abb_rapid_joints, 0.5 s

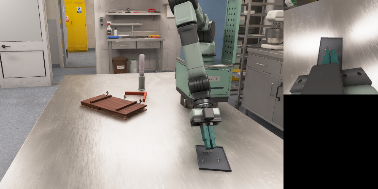R joints -53 63 19 109 -7 -29 -24, 169 516 45, 4 66 -75, 100 -6 0, 6. Camera 513 1210 443, -16 -94 -29, -99 16 0
MoveAbsJ [-52.6,63.3,18.9,109.4,-6.5,-28.6,-23.8], vmax, fine, tool0;
g_MoveTo 6.0;

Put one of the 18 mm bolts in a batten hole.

MoveAbsJ [-44.7,55.0,19.3,112.5,-14.5,-8.0,-26.2], vmax, fine, tool0;
g_MoveTo 3.3;
